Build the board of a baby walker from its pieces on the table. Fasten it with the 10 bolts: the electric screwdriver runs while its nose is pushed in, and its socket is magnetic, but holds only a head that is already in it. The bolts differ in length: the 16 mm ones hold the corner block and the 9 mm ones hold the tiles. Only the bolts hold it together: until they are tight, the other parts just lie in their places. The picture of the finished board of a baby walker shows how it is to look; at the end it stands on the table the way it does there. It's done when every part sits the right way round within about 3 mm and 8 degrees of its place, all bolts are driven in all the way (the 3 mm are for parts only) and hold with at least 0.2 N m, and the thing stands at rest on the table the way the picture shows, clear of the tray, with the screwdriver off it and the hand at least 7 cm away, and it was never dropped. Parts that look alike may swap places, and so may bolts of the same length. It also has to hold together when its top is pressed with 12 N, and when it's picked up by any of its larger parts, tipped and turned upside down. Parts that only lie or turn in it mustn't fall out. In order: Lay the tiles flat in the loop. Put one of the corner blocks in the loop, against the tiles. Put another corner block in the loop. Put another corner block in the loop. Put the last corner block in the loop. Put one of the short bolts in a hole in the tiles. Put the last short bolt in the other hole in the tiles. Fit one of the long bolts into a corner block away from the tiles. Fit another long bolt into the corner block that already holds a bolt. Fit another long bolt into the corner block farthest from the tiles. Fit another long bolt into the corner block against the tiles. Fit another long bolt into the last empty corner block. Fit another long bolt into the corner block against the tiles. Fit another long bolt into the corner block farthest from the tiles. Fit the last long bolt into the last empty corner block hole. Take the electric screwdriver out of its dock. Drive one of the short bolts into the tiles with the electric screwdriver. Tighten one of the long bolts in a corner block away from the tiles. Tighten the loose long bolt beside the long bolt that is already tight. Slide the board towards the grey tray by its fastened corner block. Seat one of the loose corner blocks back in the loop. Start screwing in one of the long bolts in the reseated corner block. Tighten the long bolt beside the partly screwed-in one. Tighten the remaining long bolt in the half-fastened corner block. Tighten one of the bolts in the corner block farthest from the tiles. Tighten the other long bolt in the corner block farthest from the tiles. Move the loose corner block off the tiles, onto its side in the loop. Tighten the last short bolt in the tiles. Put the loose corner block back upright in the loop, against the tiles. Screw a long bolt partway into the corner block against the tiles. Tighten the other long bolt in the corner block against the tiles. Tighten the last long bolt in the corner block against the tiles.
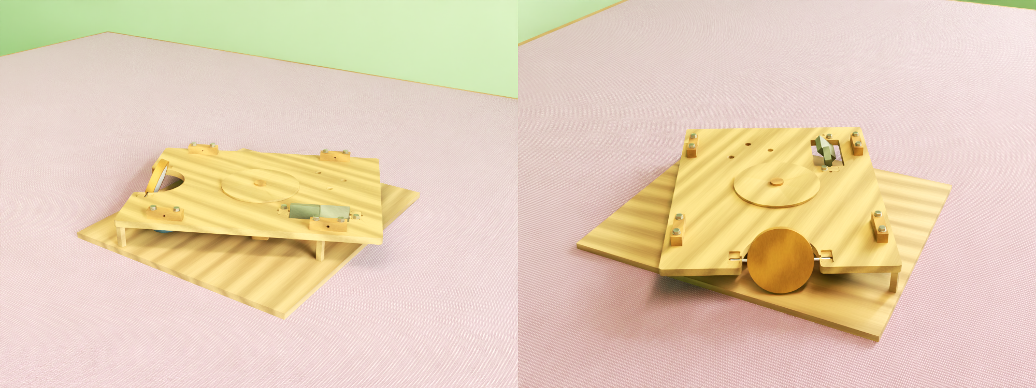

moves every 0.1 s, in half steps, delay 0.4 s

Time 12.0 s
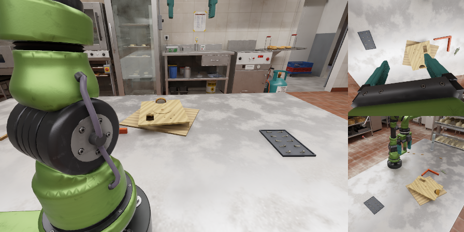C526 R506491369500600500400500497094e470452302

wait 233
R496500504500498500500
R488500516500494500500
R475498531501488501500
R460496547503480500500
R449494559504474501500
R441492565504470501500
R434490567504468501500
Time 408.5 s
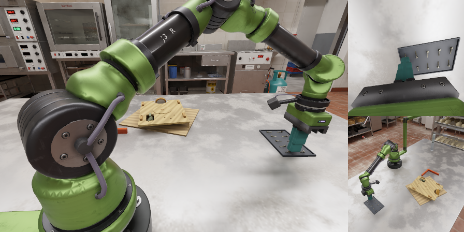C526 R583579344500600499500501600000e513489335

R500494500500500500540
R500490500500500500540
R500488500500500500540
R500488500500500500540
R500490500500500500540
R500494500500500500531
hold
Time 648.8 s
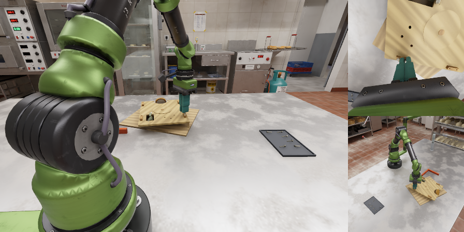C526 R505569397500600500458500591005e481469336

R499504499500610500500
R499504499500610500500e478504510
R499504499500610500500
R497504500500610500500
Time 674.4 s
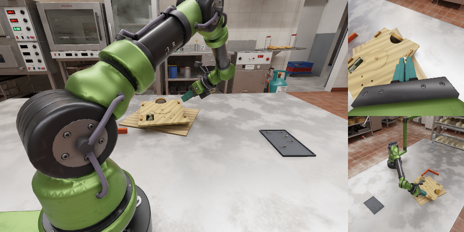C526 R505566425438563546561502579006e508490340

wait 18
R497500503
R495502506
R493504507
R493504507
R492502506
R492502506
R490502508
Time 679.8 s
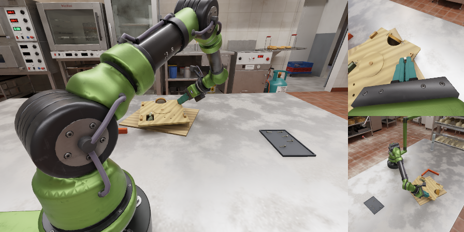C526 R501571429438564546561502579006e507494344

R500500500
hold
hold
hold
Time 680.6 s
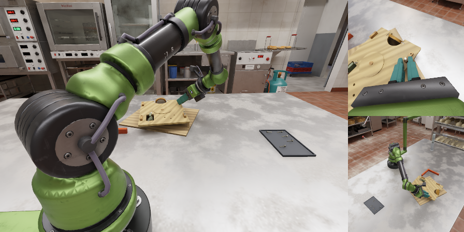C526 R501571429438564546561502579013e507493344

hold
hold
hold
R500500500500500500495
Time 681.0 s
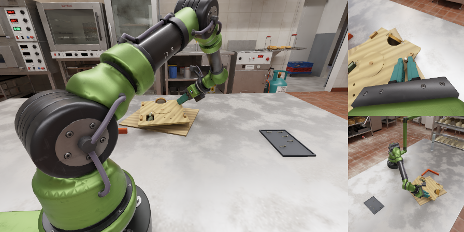C526 R501571429438564546561502579013e507493344

hold
hold
R500500500497500497500
R500500500495500493500
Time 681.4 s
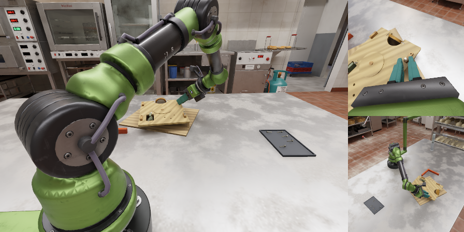C526 R501571429438564546561502579016e507493344

R499498501489500485500
R499498501483500480500
R499498501480500474500
R497498500479500473500
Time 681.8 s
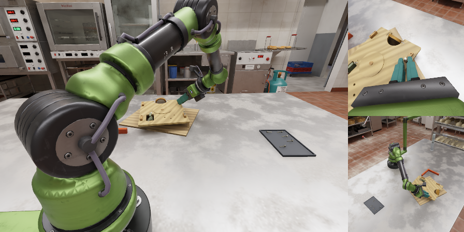C526 R501571429439565545561502579011e506493344

R497496500480500471500
R500498500479500470500
R499498501477500471500
R497500500479500473500
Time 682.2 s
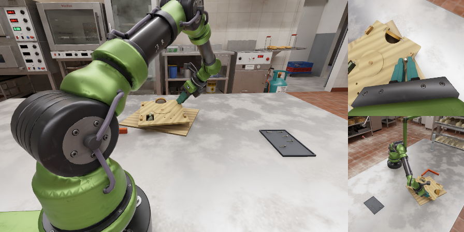C526 R501570429450579536561502579011e499490346

R500500500480500471500
R499498501480500471500
R499498501479500473500
R497498500479498473500
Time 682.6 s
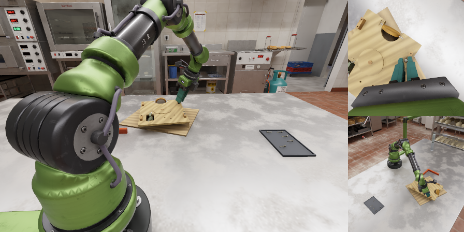C526 R500570429468592523561501579011e489487350

R499500501482498475500
R499500501488500481500
R500500500491500489500
R499500501496500496500
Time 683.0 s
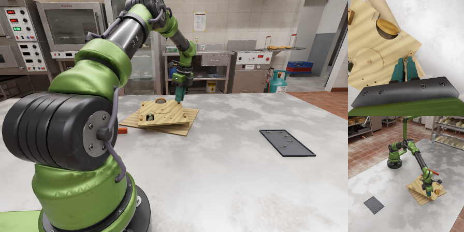C526 R500569429488599509561500579011e480490355

hold
hold
hold
hold
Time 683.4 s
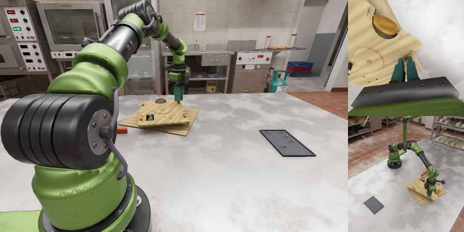C526 R500569430500600500561500579011e474494358

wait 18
R500500500500500500497
hold
hold
hold
R500500500500500500497
hold
hold
hold
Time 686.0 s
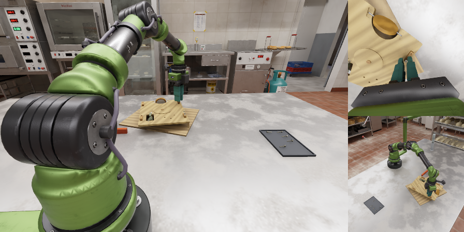C526 R500569430500600500561500579007e474494358

hold
R500500500500500500508
hold
hold
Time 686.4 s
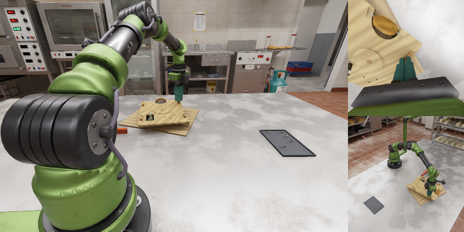C526 R500569430500600500561500579005e474494358

hold
hold
hold
hold
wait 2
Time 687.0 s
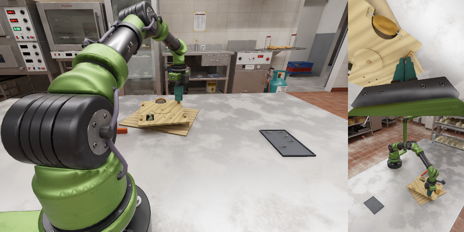C526 R500569430500600500561500579005e474494358

hold
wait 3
R501502499
R500502500500486500500
R500502500500464500500
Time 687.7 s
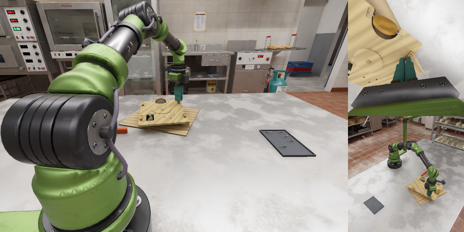C526 R500569430500600500561500579005e474494358

R500502500500438500500
R500502500500414500500
R500502500500402500500
R501502499500400500500
R501502499500400500500
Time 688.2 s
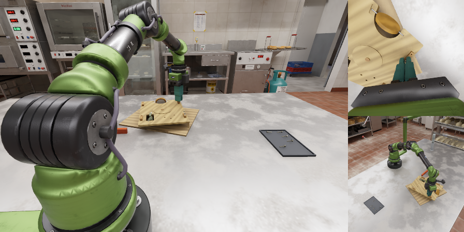C526 R500569430500600500551500586005e475494358

R501502499500398500500
R501502499500398500500
R503502500500398500500
R503502500499400499500
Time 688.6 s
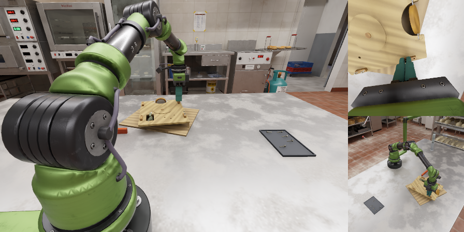C526 R500569430500600500486500599006e478493357

R503504500499400499500
R503502500500398500500
R501502501500398500500
R500502500500400500500
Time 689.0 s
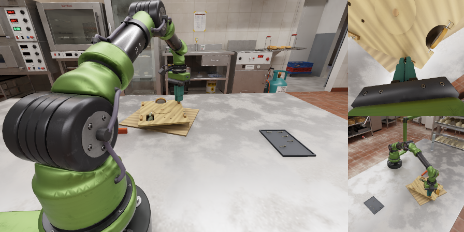C526 R500569430500600500422499563006e481493356

R499502501500400500500e520504496
R499502501500414500500
R499502501500434500515
R497502500500460500507
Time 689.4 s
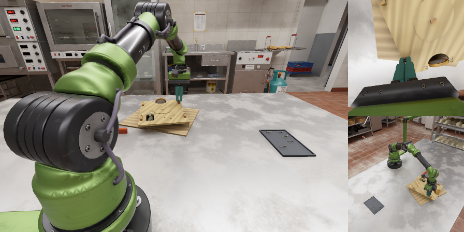C526 R500569430500600500400500493006e484494356

hold
R499502499501498501500
R500500500501500501500
R501496501500484500500
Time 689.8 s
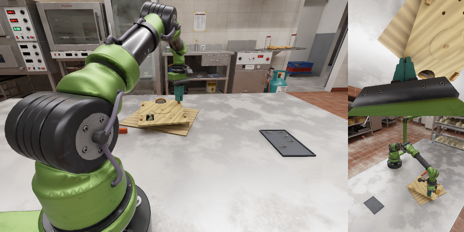C526 R500569430500600499423500436006e486494355

R500498500500464500500
R500498500500436500500
R500498500500410500500
R500498500500398500500
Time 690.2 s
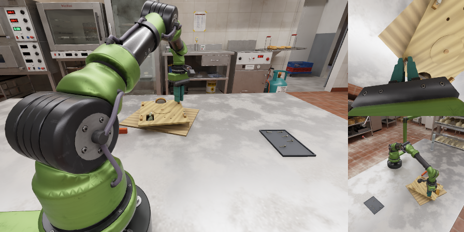C526 R500570430500600500428500431013e487494355

R500500500500394500500
R500500500500392500500
R500502500500394500500
R501502501500410500500
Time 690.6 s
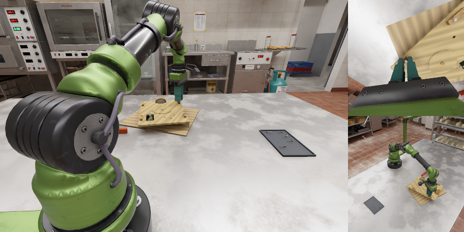C526 R500569430500600500465500407013e488494355

R501502501500430500500
R500500500500458500500
hold
hold
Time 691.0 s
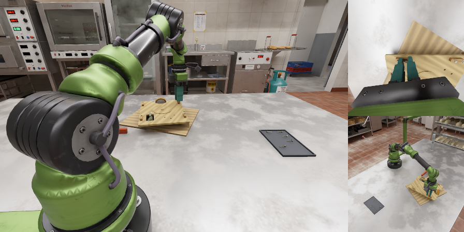C526 R500569430500600500540500409013e490495354

R501500501500500500500
hold
R500500500
hold
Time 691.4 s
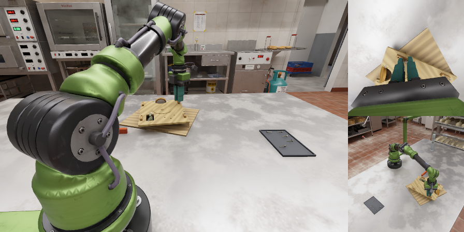C526 R500569430500600499569500427013e491496354

hold
R497500500
hold
hold
hold
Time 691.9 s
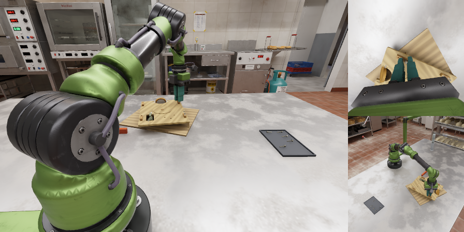C526 R500569430500600499569500428013e491496354

hold
hold
R500500500500500500497
hold
R500500500500500500508
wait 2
R500500500500500500497
hold
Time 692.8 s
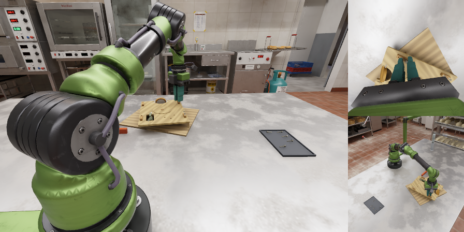C526 R500569430500600499569500427013e491496354

hold
hold
hold
hold
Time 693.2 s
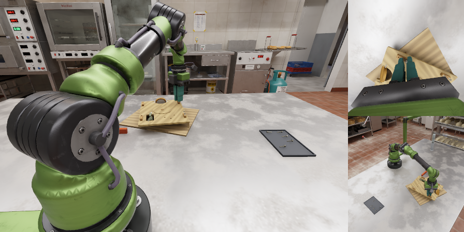C526 R500569430500600499569500427011e491496354

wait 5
R500500500500500500503
hold
hold
hold
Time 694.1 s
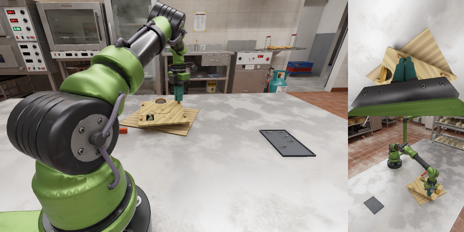C526 R500569430500600499569500427006e491496354

hold
hold
hold
hold
hold
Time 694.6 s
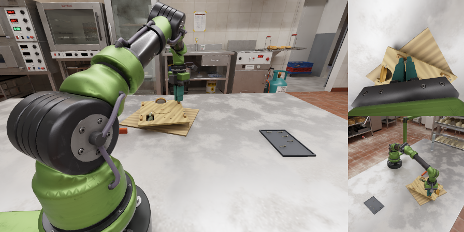C526 R500569430500600499569500427009e491496354

hold
hold
hold
R500500500500500500497
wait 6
R500500500500500500508
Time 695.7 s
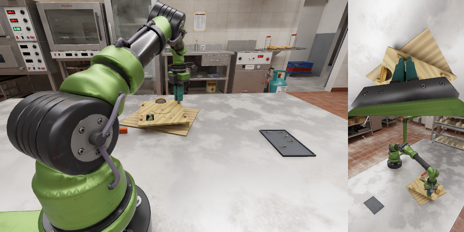C526 R500569430500600499569500427006e491496354

hold
hold
hold
hold
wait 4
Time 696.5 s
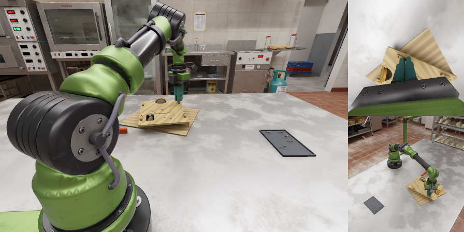C526 R500569430500600500569500427006e491496354

hold
hold
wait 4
R503502500500508500500
R501502499500530500500
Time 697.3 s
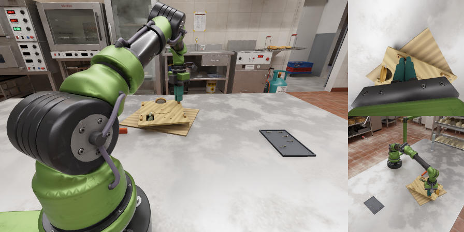C526 R500569430500600500569500427006e491496354

R501502499500556500500
R500502500500584500500
R500502500500602500500
R501502499500610500500
R501502499500610500500
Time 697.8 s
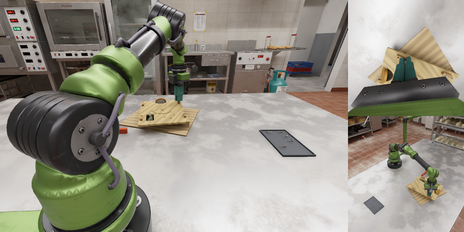C526 R500569430500600500562500421006e491496354

R501502499499610499500e493498502
R501502499499612499500
R501502499499612499500
R501502499499612499500
